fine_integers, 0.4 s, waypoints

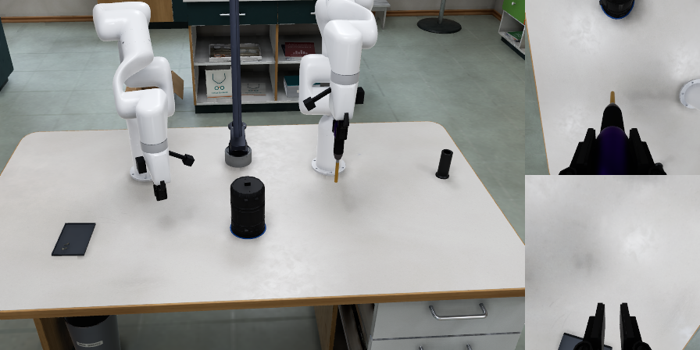R 422 -237 172, 0 0 -100, 95 33 0, 16. L 400 284 350, 0 0 -100, -100 -5 0, 35. Camera 1772 -24 1119, -83 5 -56, 6 100 0
42183,-23655,17157,-18206,-25530,-29,1559,39994,28407,35017,-22763,21648,36,3466

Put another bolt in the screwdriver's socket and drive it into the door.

43405,-39393,11808,-16680,-26578,-20,1558,39990,28410,35114,-22754,21638,43,0
